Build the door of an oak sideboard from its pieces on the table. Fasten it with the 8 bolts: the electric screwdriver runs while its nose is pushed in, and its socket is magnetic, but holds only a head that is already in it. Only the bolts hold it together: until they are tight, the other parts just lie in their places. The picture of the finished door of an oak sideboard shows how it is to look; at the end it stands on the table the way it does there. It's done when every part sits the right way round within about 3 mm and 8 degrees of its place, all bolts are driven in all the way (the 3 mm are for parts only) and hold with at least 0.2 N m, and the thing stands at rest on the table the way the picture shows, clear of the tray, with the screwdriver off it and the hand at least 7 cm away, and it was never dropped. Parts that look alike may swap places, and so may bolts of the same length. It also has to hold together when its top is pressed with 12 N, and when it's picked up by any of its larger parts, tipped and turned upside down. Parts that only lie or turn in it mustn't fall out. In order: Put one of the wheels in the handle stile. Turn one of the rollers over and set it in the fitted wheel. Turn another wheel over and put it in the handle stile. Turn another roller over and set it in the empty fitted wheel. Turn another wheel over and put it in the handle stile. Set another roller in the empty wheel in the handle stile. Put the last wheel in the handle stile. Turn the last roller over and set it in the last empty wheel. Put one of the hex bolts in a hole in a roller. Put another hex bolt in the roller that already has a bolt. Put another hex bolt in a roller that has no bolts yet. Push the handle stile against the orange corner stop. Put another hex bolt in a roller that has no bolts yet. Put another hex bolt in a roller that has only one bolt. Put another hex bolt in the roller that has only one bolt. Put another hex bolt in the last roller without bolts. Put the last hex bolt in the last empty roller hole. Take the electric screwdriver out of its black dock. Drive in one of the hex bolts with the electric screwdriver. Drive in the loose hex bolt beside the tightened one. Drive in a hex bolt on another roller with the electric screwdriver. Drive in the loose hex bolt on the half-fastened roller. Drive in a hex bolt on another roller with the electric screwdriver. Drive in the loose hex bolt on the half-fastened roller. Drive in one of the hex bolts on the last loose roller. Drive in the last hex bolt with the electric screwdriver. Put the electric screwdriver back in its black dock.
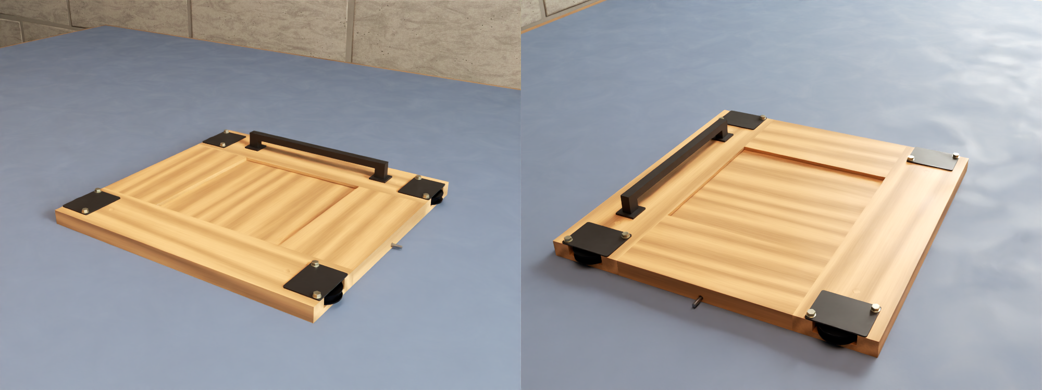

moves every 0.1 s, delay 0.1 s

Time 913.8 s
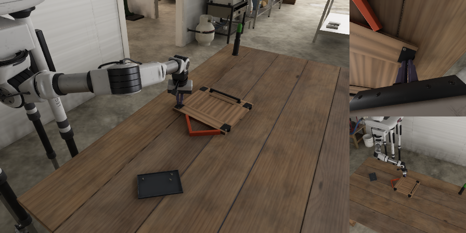C537 R508662492501598519400500507005e464582404

R501501500500481500500
R502502501500469500500
R502503501500464500500
R502502501500464500500
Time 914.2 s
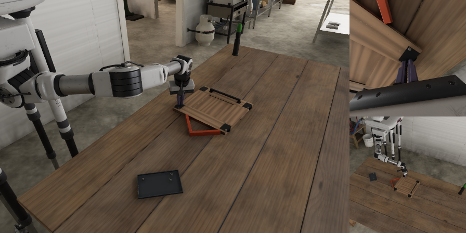C537 R508662492495598519403500477005e465585405

R502502502500464500500
R502502502500463500500
R501501503500463500500
R500501503500463500500
